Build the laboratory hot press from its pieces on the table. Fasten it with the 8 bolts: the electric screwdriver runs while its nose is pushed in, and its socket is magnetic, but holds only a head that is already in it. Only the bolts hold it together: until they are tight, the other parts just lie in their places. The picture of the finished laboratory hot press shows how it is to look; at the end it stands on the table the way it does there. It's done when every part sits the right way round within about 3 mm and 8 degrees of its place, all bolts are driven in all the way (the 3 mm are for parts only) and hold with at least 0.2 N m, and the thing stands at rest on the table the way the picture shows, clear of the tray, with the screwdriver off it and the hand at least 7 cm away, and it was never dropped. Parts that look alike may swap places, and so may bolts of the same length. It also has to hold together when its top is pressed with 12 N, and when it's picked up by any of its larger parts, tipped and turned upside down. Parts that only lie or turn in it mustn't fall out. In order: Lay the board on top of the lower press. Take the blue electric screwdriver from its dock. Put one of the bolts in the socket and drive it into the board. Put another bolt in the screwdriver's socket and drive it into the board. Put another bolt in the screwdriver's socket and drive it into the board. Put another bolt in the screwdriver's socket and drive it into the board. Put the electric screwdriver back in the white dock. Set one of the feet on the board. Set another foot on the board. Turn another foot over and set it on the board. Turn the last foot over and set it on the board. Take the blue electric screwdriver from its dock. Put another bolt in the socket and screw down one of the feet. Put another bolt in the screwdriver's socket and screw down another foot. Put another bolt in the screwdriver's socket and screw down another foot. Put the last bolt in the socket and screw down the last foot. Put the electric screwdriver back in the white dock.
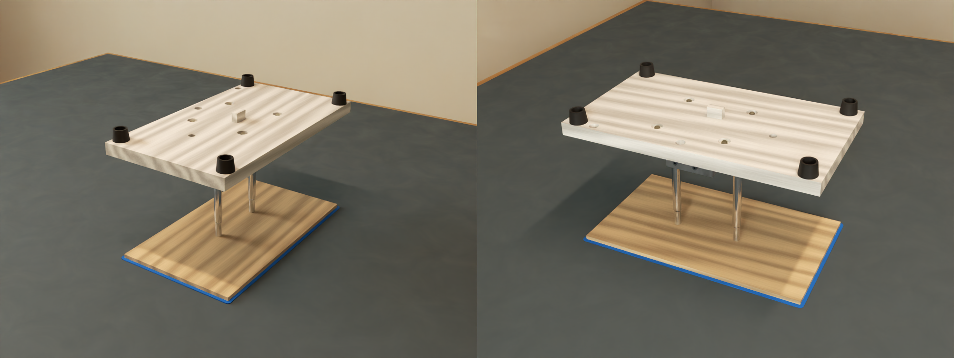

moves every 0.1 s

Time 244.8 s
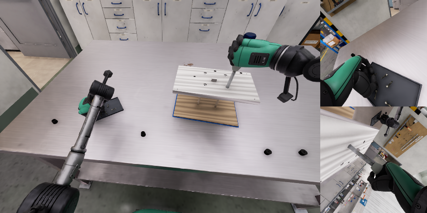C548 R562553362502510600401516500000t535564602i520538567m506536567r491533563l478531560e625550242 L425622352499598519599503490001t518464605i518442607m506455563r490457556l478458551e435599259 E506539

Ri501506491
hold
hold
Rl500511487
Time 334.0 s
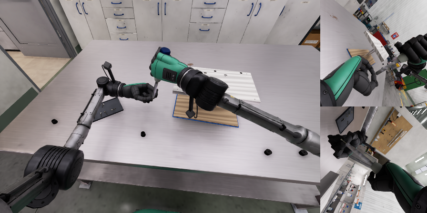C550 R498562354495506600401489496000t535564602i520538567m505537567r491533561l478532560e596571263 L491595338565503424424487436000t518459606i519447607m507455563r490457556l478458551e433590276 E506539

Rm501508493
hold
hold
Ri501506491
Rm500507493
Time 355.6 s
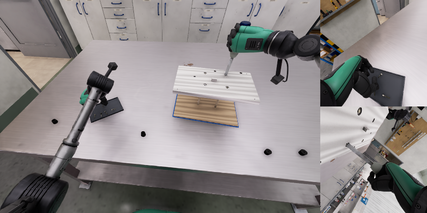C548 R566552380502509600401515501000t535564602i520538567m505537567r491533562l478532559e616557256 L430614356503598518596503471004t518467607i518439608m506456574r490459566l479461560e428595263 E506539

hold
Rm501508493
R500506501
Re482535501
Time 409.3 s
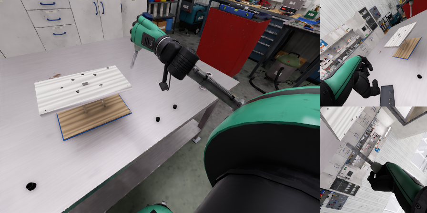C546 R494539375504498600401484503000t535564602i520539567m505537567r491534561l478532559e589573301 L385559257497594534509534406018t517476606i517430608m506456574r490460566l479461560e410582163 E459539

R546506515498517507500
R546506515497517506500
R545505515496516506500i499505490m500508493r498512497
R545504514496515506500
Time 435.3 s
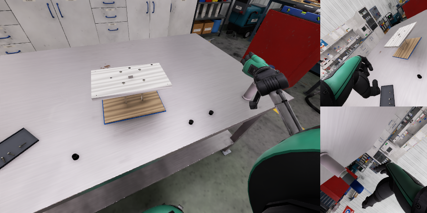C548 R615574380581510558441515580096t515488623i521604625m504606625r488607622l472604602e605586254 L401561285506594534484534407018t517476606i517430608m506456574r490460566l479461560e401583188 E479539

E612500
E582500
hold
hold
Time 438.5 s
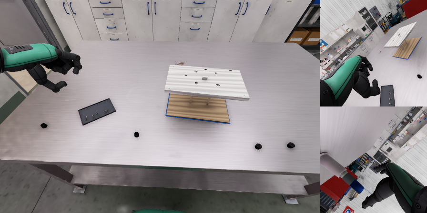C549 R675570309599510512486515598096t515488623i521604625m504606625r488605622l472604603e607582203 L442557327521594527442534426018t517476606i517430608m506456574r490460566l479461560e396579242 E503539

Ri502502499r501439473l505451500
Rm502500500r502447452l507439474
Rr501474451l504459454
Ri501504499l502486463
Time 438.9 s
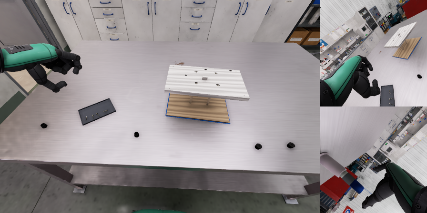C549 R675569309599510513486515598096t515488623i523602625m506606625r489540576l478539579e607582203 L442557327521594527442534426018t517476606i517430608m506456574r490460566l479461560e396579242 E503539

Rr501499494l500501483
Rr500500498l500501494
Rr500500498l500501497
hold
Rl501500499
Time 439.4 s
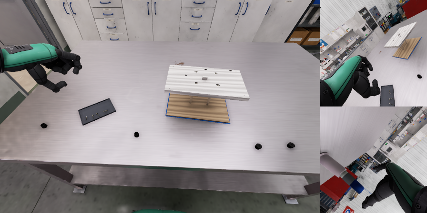C549 R675570309599510512486515598096t515488623i524605625m506606625r490540567l479539560e607582203 L442557327521594527442534426018t517476606i517430608m506456574r490460566l479461560e396579242 E503539

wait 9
Rt500501500i500498500m500498500
R490499500499499504500t500506501i500493501m500493500
R475498500498498509500t500512501i500489500m500488500
R464496501497497514500t500514501m500487500
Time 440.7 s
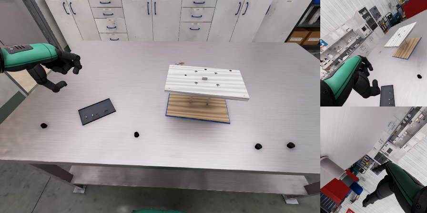C549 R670569309598516514484515597089t515493624i523596627m506599625r490540566l479539560e607581202 L442557327521594527442534426018t517476606i517430608m506456574r490460566l479461560e396579242 E503539

R459496502496497517500i500496498m500488500
R457497502494496518500i500493499m500488500
R458498502494496518500i500488500m500488500
R459498501493496518500t500503498i500487500m500488500
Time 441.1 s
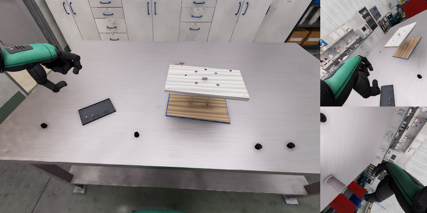C549 R652569310590540517474517595065t515504625i523585625m506583625r490540566l479539560e610579204 L442557327521594527442534426018t517476606i517430608m506456574r490460566l479461560e396579242 E503539

R459497501493496518500t500509500i500488500m500488500
R459497501493495518500t500512500i500488500m500490500
R459496502493496518500t500512500i500495500m500495500
R459496503492496518500t500511500i500496500m500497500
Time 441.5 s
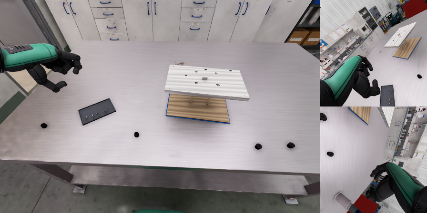C549 R634569310576563517464519591039t515516624i523571625m506570625r490540566l479539560e614576211 L442557327521594527442534426018t517476606i517430608m506456574r490460566l479461560e396579242 E503539

R459497503492496518500t500500499i500499500
R458497503492496518500t501507499i500493499m500494499r500500498l500500499
R457497503492496518500t501518496i499489498m499490497r500500497l500500497e506493526
R455498503491496518500t502528492i498485496m499487495r500500497
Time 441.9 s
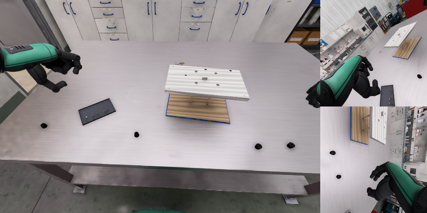C549 R616569311556582513453519586022t516527623i523564624m506563624r490540565l479539558e618572221 L442557327521594527442534426018t517476606i517430608m506456574r490460566l479461560e396579242 E503539

R453499503491496517500t499496501i501505501m500505501r500500499l501500500
R452499503492497517500t499488504r500500502l500500502e507486521
R452499503492498517500e507485519
R452499503493498516500
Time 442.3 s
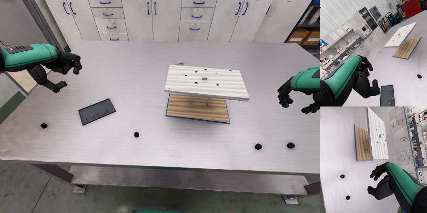C549 R595569312535593504445517582027t515526624i524568625m506568625r490540565l479539559e621567231 L442557327521594527442534426018t517476606i517430608m506456574r490460566l479461560e396579242 E503539

R452499503493498514500i500501500e499495523
R451499503494499513500e501491522
R451499504495500512500
R451499504495500511500
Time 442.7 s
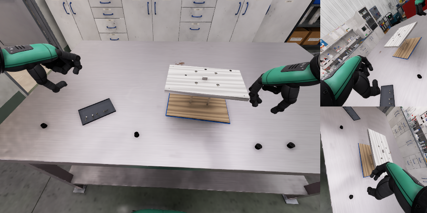C549 R573569313518598496441515579029t515525624i524569625m506568625r490540566l478539559e620564241 L442557327521594527442534426018t517476606i517430608m506456574r490460566l479461560e396579242 E503539

R450499504496500510500
R450500503497501509500
R449500503498501508500
R449500503499502506500
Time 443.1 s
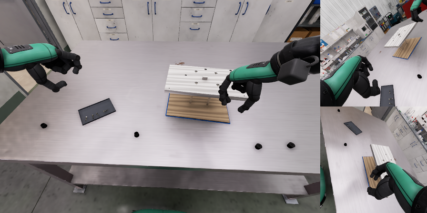C549 R552569314506599490440511579029t515525624i524569625m506568625r490540566l478539559e612568254 L442556327521594527442534426018t517476606i517430608m506456574r490460566l479461560e396579242 E503539

R449500502500502505500
R449500501500503504500
R450500501501503503500
R450503501502503502500
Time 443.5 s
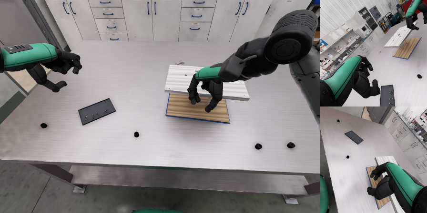C549 R530569315500599490442509581029t515525624i524569625m506568625r490540566l478539559e600571265 L442556327521594527442534426018t517476606i517430608m506456574r490460566l479461560e396579242 E503539

R451509502502504501500
R454517502503504501500
R457525502503504500500
R460531501503504500500
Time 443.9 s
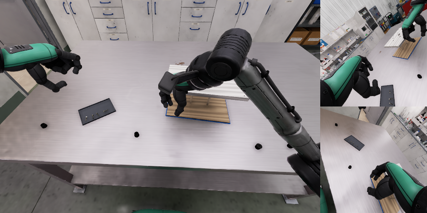C549 R510576316499600493447506584029t515525624i524569625m506568625r490540566l478539559e588574272 L442556327521594527442534426018t517476606i517430608m506456574r490460566l479461560e396579242 E503539

R461533501504504500500
R462534500504504499500
R463535500503504499500
R463535501503503500500
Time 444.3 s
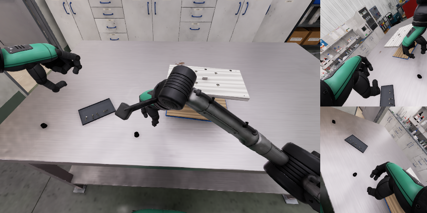C549 R493590316501600497452503588029t515525624i524569625m506568625r490540566l478539559e577579272 L442556327521594527442534426018t517476606i517430608m506456574r490460566l479461560e396579242 E503539

R464534501503502500500
R470531501
R477527501501501501500
R487522501
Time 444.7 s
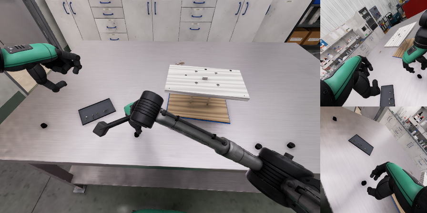C549 R480603317501600499454501589029t515525624i524569625m506568625r490540566l478539559e568583271 L442556327521594527442534426018t517476606i517430608m506456574r490460566l479461560e396579242 E503539

R495518500
R499512500
hold
hold
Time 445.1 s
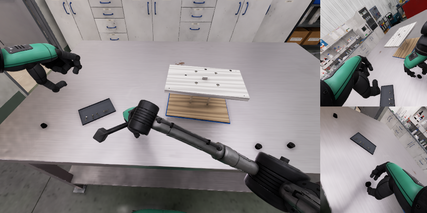C549 R479608317500600500454500589029t515525624i524569625m506568625r490540566l478539559e568584270 L442556327521594527442534426018t517476606i517430608m506456574r490460566l479461560e396579242 E503539

hold
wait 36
R501501500
R501504500
R501507500
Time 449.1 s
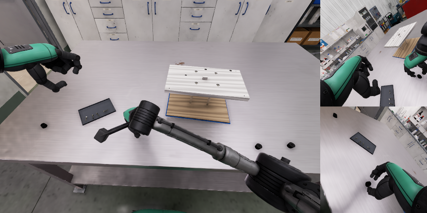C549 R479609317500600500454500589029t515525624i524569625m506568625r490540566l478539559e568585269 L442556327521594527442534426018t517476606i517430608m506456574r490460566l479461560e396579242 E503539

R501508501
R501509501
R501509500
R501508499
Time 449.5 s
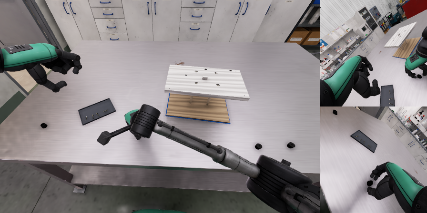C549 R479613317500600500454500589029t515525624i524569625m506568625r490540566l478539559e569585268 L442556327521594527442534426018t517476606i517430608m506456574r490460566l479461560e396579242 E503539

R500506500
R500505500
R500504500
hold
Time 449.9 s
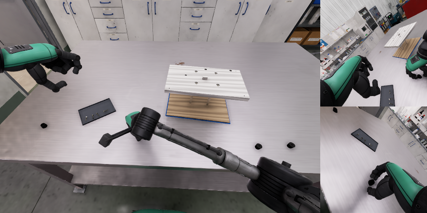C549 R479615317500600500454500589029t515525624i524569625m506568625r490540566l478539559e569586267 L442556327521594527442534426018t517476606i517430608m506456574r490460566l479461560e396579242 E503539

R500501500
R500501499
R500501499
R500501500
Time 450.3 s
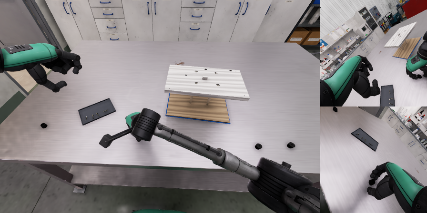C549 R479616317500600500454500589029t515525624i524569625m506568625r490540566l478539559e569586267 L442556327521594527442534426018t517476606i517430608m506456574r490460566l479461560e396579242 E503539

R500501500
hold
hold
R500501500
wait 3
Re482522472
hold
